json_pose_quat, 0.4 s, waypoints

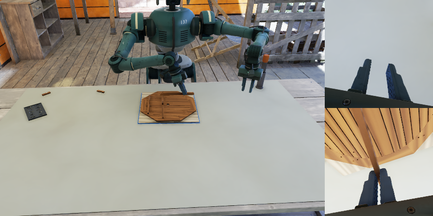R 428 39 107, 8 39 -92, -98 20 0, 6. L 481 362 141, 0 0 -100, -56 -83 0, 28. Base. Camera 1610 -129 793, -83 3 -55, 5 100 -1
{"right": {"position": [0.428, 0.039, 0.107], "rotation": [0.155, -0.621, 0.758, 0.128], "gripper": 0.006}, "left": {"position": [0.481, 0.362, 0.141], "rotation": [0.001, 0.957, -0.290, -0.001], "gripper": 0.028}, "base": [0.000, 0.000, 0.000]}

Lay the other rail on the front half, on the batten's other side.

{"right": {"position": [0.437, 0.048, 0.094], "rotation": [0.119, -0.429, 0.891, 0.084], "gripper": 0.000}}
